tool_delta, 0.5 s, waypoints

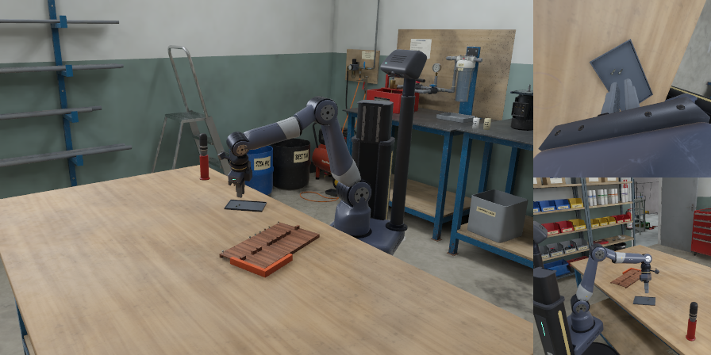R -97 596 1707, 1 93 36, 34 -34 88, 12. Base. Camera 660, 0 30 95, 100 0 0

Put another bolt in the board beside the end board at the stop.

R507497496478531571500
